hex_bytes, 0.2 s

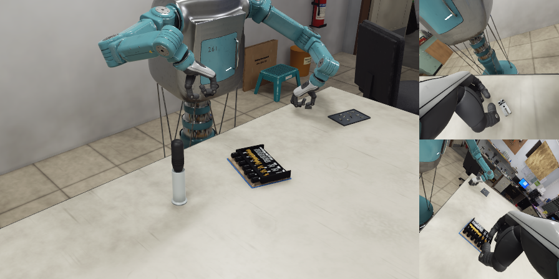R -22 555 1270, 0 100 0, 92 0 38, 7, tips 18 31 107, 18 63 108, 6 44 74. L 404 810 1769, 19 97 15, 98 -18 -10, 6, tips 18 -31 107, 18 -62 108, 6 -43 74. Base. Camera 823, 0 48 88, 100 0 0

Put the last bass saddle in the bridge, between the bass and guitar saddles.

800800800800800800EE38008008008008008008008008008A08648637648967FFEE6800800800800800800800800800800800800
